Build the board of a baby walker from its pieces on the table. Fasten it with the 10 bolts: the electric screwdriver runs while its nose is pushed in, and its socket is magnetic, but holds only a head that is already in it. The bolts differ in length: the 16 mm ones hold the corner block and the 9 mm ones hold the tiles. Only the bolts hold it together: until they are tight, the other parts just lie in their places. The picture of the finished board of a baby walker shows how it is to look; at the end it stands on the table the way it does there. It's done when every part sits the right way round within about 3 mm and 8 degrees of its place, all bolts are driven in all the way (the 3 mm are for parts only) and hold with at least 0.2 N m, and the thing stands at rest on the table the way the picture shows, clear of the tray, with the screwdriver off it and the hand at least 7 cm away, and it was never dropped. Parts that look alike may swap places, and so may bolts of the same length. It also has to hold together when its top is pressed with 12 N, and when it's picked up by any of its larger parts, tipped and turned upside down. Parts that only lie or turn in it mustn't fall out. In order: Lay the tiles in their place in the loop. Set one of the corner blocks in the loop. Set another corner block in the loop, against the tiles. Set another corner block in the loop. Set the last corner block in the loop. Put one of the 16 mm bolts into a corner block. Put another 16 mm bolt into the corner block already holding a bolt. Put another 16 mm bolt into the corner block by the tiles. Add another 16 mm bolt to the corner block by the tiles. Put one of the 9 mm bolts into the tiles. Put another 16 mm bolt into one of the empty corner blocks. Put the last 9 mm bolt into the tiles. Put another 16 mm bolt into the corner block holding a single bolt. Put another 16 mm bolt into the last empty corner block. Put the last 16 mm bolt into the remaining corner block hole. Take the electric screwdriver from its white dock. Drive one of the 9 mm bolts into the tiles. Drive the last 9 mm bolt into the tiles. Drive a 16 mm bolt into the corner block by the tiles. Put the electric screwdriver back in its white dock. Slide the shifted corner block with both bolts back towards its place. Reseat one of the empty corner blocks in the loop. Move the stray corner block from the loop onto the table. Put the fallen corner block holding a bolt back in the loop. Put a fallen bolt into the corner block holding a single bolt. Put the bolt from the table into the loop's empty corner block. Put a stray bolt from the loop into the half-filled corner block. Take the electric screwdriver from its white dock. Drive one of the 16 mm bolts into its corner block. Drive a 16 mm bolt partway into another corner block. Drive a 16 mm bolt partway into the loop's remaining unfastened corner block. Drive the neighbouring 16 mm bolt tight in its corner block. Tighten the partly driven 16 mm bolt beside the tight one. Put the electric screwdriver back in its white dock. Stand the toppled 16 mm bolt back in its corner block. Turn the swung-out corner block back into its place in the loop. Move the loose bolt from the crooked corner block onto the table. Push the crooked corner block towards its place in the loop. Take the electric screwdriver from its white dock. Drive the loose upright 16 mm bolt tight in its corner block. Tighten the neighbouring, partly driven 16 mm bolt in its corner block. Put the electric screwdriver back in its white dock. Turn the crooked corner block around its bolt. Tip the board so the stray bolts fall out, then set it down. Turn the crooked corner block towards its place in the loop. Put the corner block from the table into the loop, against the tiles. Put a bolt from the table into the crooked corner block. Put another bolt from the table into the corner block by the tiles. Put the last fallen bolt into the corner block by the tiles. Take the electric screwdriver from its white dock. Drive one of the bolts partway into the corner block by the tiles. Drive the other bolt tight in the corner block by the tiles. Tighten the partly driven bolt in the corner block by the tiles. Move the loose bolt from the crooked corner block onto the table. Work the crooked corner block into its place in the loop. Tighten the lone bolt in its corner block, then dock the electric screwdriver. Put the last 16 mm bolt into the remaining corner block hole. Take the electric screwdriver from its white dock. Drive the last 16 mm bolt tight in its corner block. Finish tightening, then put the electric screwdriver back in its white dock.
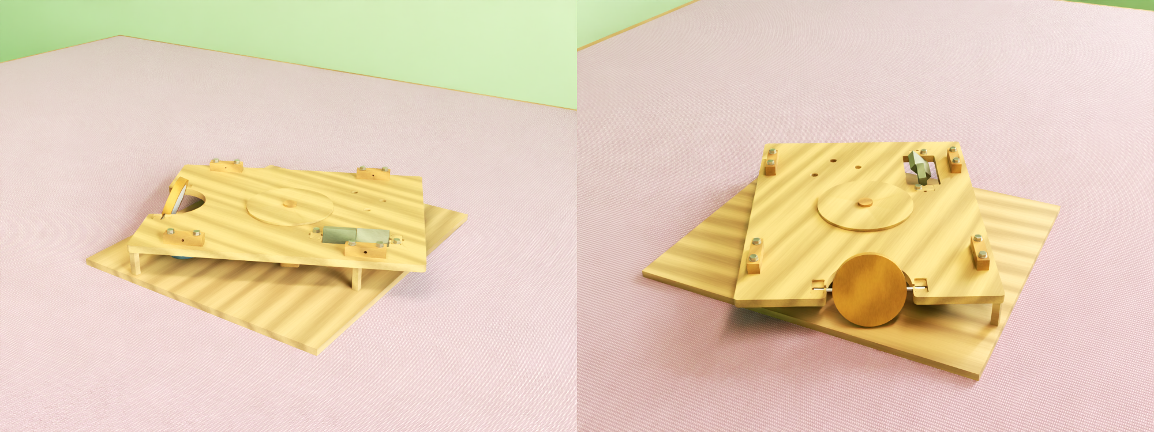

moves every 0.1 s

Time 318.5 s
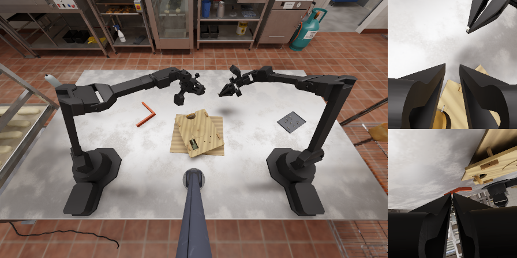C560 R532644383416553487505485401002 L512630375560575530566475429015 E500560

R443477484506489517500 L512494505
R450478485505491515500
R460481489504494512500
R470484493503496510500
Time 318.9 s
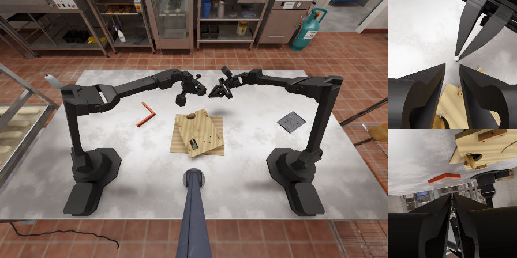C560 R517640377411542481517490402002 L513631376560574530566475429015 E500560

R481487497503497507500
hold
hold
hold
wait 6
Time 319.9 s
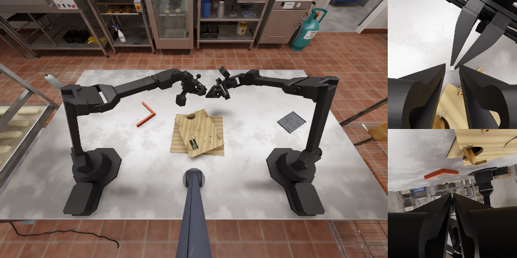C560 R514640376410539479519492402002 L513631376560574530566475429015 E500560

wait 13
R497490502
hold
hold
hold
hold
hold
L504489502
L505491503
L506492504
L506493505
L506492505
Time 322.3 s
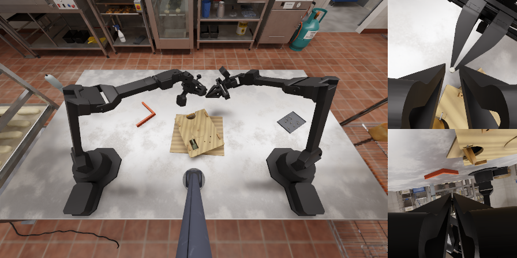C560 R514640376410539479519492402002 L514632376560574530566475429015 E500560

L506492505
L506491504
L506490502
L506489502
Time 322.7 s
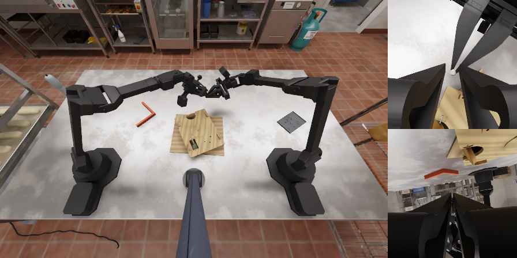C560 R514640376410539479519492402002 L515633377560574530566475429015 E500560

L506489502
hold
L505489501502500497485
hold
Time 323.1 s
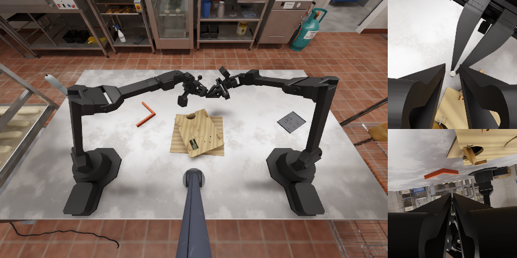C560 R514640376410539479519492402002 L515634377560574530566475429015 E500560

hold
hold
hold
hold
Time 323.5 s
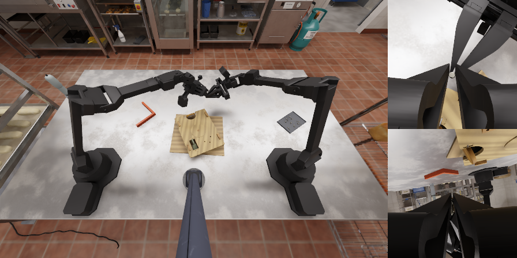C560 R514640376410539479519492402002 L515633377561574530566475429006 E500560

hold
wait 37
R498489502502500502514 L503488500
R498488502502500502509 L503485501
R499486502 L502482501502500497500
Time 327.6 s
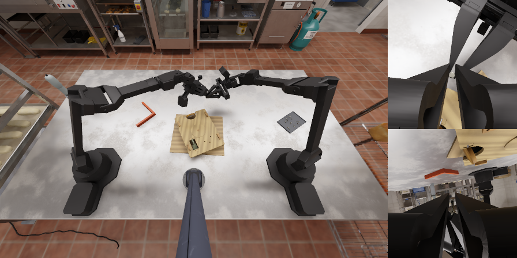C560 R514640376410539479519492402010 L515633377561573530566475429006 E500560

hold
R501485502
R506481503503500502500
R515479505504501501500 L501480500
R529479508505501499500 L499475497503501497500
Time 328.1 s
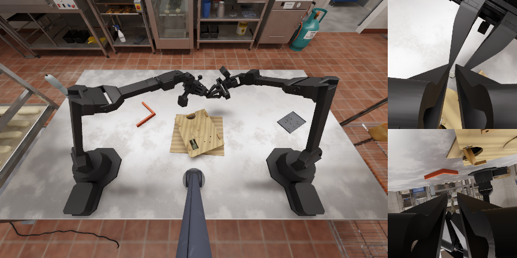C560 R515640377410539479519492402011 L515633377561574530566475429006 E500560

R542481512507502496500 L498470490503502497500
R554487516510503493500 L502469477504505499500
R561493519511504490500 L510471464505509500500
R564498518512504487500 L521483451505513503500
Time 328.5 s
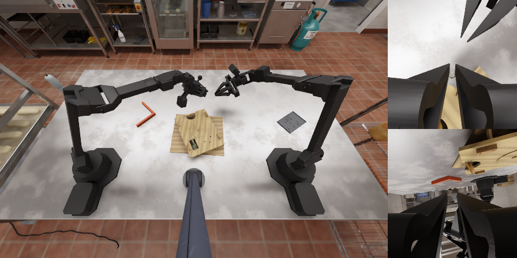C560 R530640381413547484516496401011 L515632373560574529564477427006 E500560

R564502515512504485500 L529495443505516504500
R564504511512503484500 L530499441505517505500
R565504507511503484500 L529502441505517505500
R566503505511503484500 L526505442505517505500
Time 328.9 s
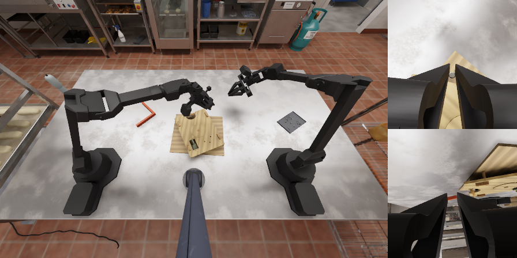C560 R551645385423563492513503401011 L524634355559578521551484416006 E500560

R567501504510503484500 L525504441506516505500
R567501503510503484500 L524503440506516504500
R567500502509503484500 L523505439506516504500
R566501499509502484500 L519509441506516504500
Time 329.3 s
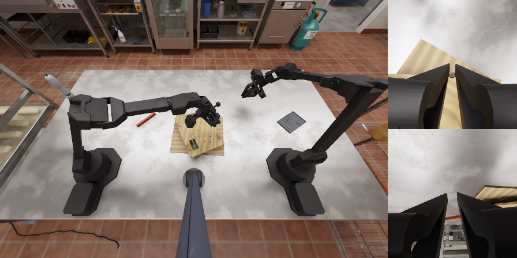C560 R572649386435576500511508401011 L531639335557581515537491407006 E500560

R566500495508502483500 L515513448505514504500
R566501492507501483500 L510515462504511503500
R566500490506501483500 L506516476503507502500
R566500487506501483500 L503512490
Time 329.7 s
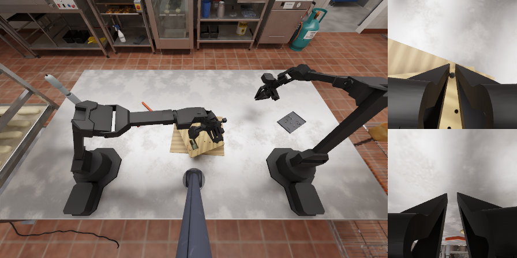C560 R593652383450587504511511401011 L535646321554583511524497403006 E500560

R565498485506501482500 L503507499
R565497483505501482500
R565496481504501482500
R565496479503501482500 L502495501
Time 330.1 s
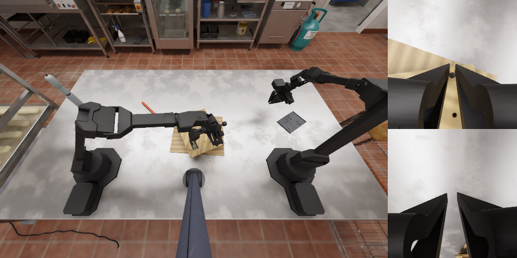C560 R614654378467594507512512401011 L535649320554584511523498403006 E500560

R565495477503500482500
R562495474502500482500
R560494471501499482500
R558496468500499483500
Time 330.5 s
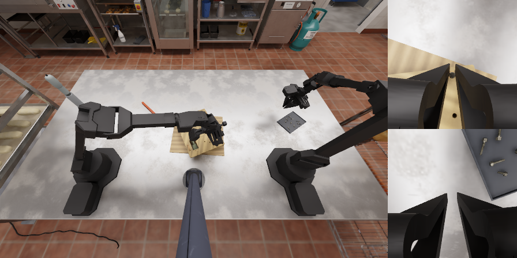C560 R634655369486599507514509401011 L535649320554584511523498403006 E500560

R554500468500499484500
R544509472499499487500
R532515479499500490500
R518516488
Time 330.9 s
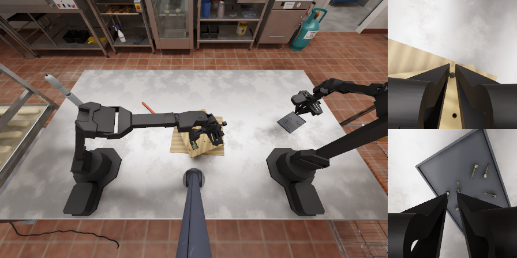C560 R649658359500600504515504401011 L535649320554584511523498403006 E500560

R509514494
R504510497
R502505499500499499500
hold
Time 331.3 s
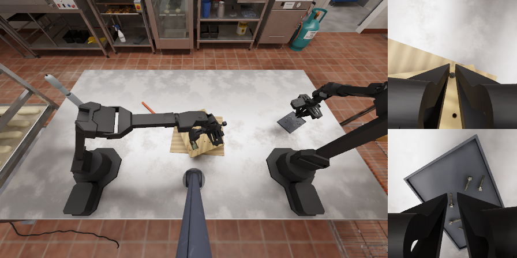C560 R651662358502600504516504401011 L535649320554584511523498403006 E500560

hold
hold
hold
hold
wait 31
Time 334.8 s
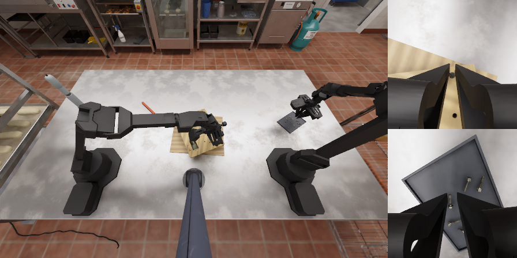C560 R651662358503600504516503401011 L535649320553584511523498403006 E500560

hold
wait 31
R501499502 L502493502
R500502502 L502494503
R499505502 L503496504
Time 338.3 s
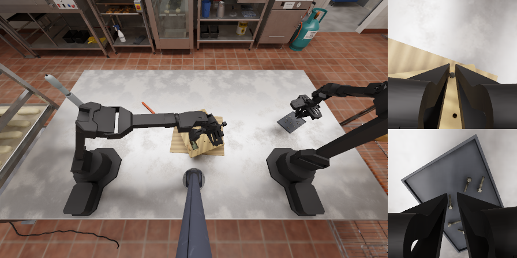C560 R651663358503600504516503401011 L535649320554584511523498403006 E500560

R498507503 L502497505
R498508502 L502497504
R499507502 L503496503
R499506501 L503497502
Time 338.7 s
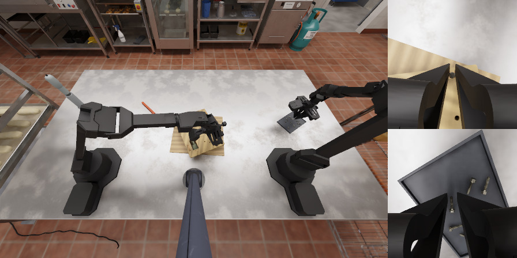C560 R650665358503600504516503401011 L535651321553584511523498403006 E500560

R500504501 L503497501
R500503501 L503496501
R500502501 L503496502
R500502501 L503497502
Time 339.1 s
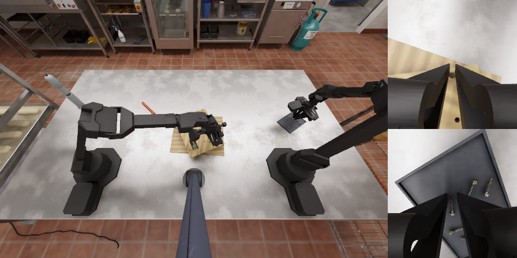C560 R650667358503600504516503401011 L535652321553584511523498403006 E500560

R500502501
R500502501
hold
R500502501501500500490
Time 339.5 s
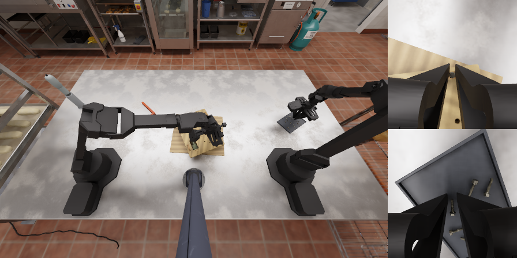C560 R650667358503600504516503401010 L535652321553584511523498403006 E500560

hold
hold
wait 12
R500495502501500499500
R502485505503500499500 L502494502
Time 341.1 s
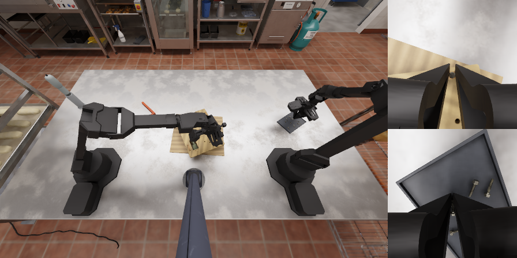C560 R650667359503600504516504401002 L535652321553584511523498403006 E500560

R503473505
R503461505 L502495502
R504458506504500498500 L502496502
R504463506
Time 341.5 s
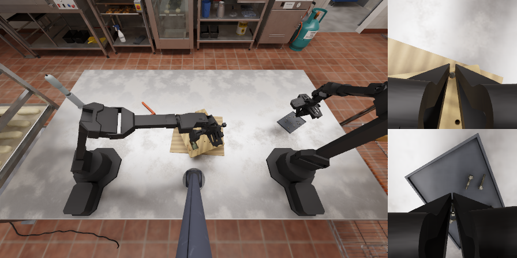C560 R650660358503600504517504401002 L535653321554584511523498403006 E500560

R503472506 L502496502
hold
hold
R503488505
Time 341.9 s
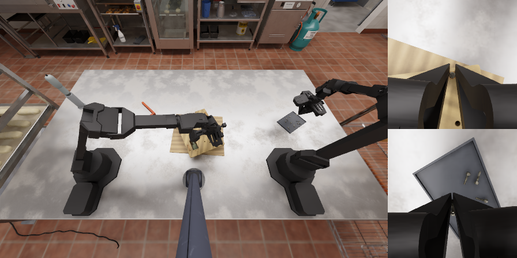C560 R650656358503600504517504401002 L535653321554584511523498403006 E500560

hold
hold
hold
hold
hold
hold
hold
hold
hold
hold
hold
hold
R503490505
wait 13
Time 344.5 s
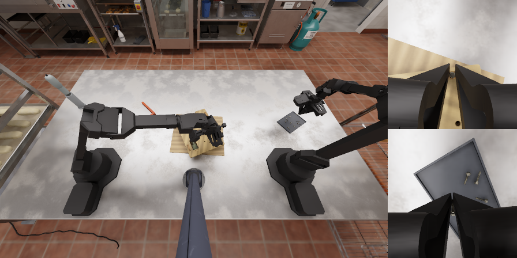C560 R650655358503600505517504401002 L535653321553584511523498403006 E500560

R502491505 L502492502501500498514
R498494508503500500500 L503487502501500497505
R491496511502500503500 L504482502501500496500
R480498519503500506500 L504480501
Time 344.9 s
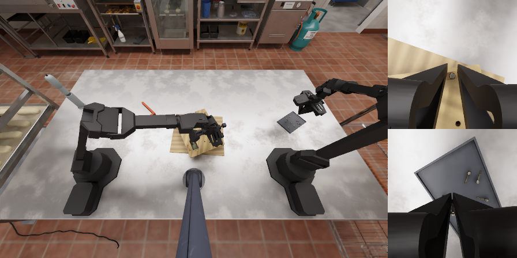C560 R649655359502600505516505401002 L535653321554584511523498403011 E500560

R470499525503500509500 L504478501
R458497532504500511500 L505469501501500495500
R450495536504501513500 L505458502501500494500
R444494537504500514500 L502446508501498493500
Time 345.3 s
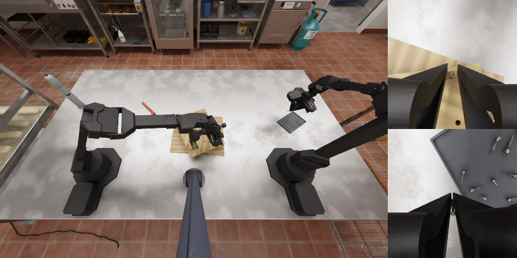C560 R638656366491599507515508402002 L535653321553584511523498403011 E500560

R442494536503500515500 L497437518500495492504
R442493534503500516500 L490438535498491491500
R441492532502500516500 L484444552497487490500
R440491529502500516500 L480450563496484489500
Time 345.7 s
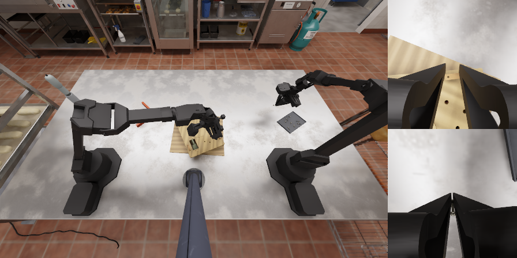C560 R619656376474596508514512402002 L533642328556582512529495404015 E500560

R437490526501500516500 L476454566496482489500
R435489523500499516500 L475456564496482489500
R434488521500499516500 L474456560497483489500
R435487519499499517500 L472455558498483489500
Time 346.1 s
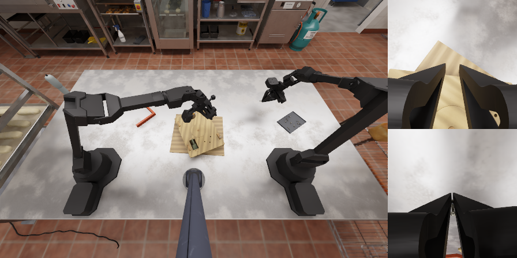C560 R599655382458591507512513402002 L524636348558579519546487412015 E500560

R435487517499499517500 L470455557498483488500
R435486515498499517500 L470457556498483488500
R435486512498499516500 L472461554498484489500
R434484509497499516500 L481474547499487491500
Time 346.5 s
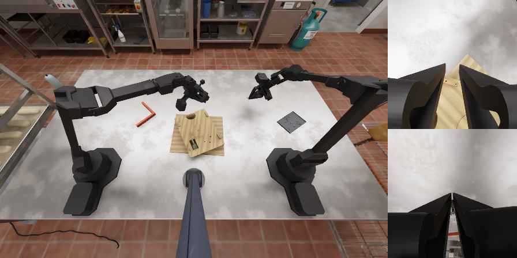C560 R579652386443582503511511401002 L515630366560576526560479423015 E500560

R433484505497498516500 L492485538500490492500
R433482503496498517500 L504491525
R433481501496498517500 L510499514501498496500
R434481499495498517500 L510497506
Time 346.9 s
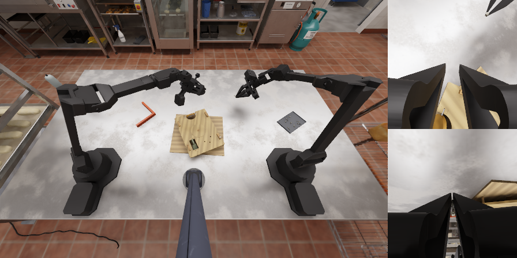C560 R558650386430571497512507401002 L512630376560574531566476429015 E500560

R434480497495498516500
R434479494494498516500 L505489502
R434478492493497516500
R434477489493497516500
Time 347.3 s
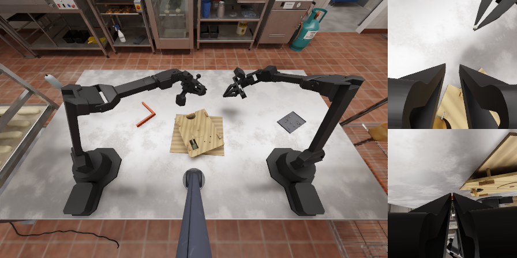C560 R538646383419558490513501401002 L513631376560574531566476429015 E500560

R435477488493497516500
R442477488493497515500
R451479489494497513500
R464481492495498510500
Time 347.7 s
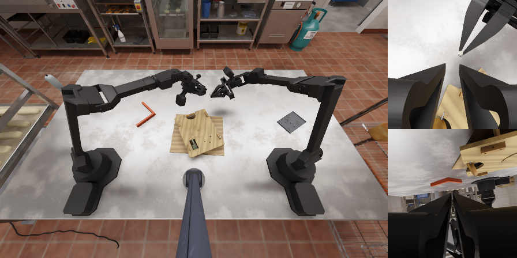C560 R520642378412545482517494402002 L513631376560574531566476429015 E500560

R475484495497499508500
R485486498
hold
R495489502
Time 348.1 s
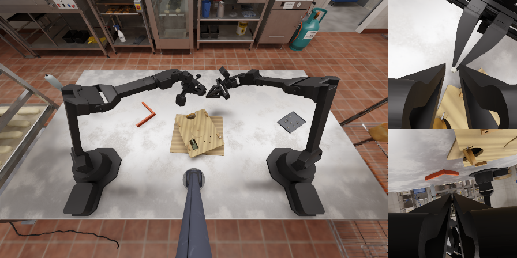C560 R514640376411540480519491402002 L513631376560574531566476429015 E500560

hold
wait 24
L505489501
L506491501
L507492501
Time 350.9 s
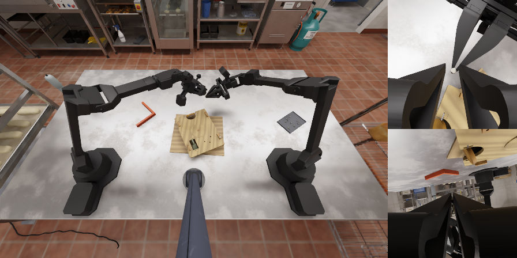C560 R514640376410539480519492402002 L514632377560574530566476429015 E500560

L507492501
L507491502
L506490502
L505490502
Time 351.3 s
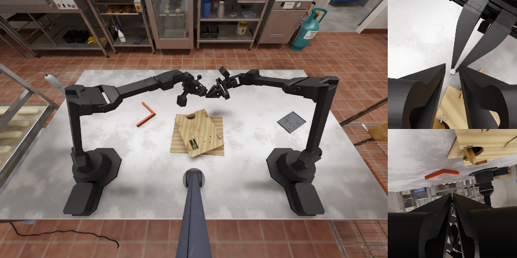C560 R514640376410539480519492402002 L514633377560574530566476429015 E500560

L505490502
hold
L505489501502500497485
hold
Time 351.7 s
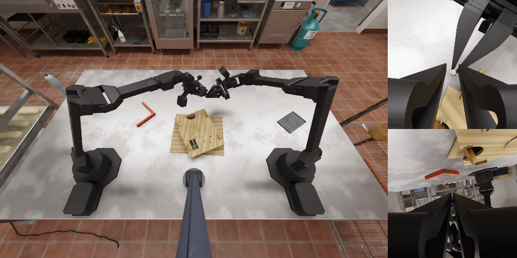C560 R514640376410539480519492402002 L515633377560574530566476429009 E500560

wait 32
L503488501
hold
hold
hold
hold
hold
hold
R497490501501500502515
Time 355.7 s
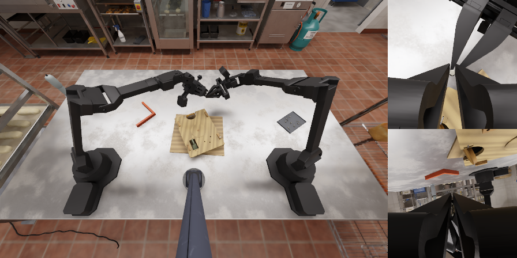C560 R514640376410539480519492402002 L515633377560574531566476429006 E500560

R498488502502500502509 L502484501
R498486502 L501481502502500497500
hold
R499485502
R505482502503500502500
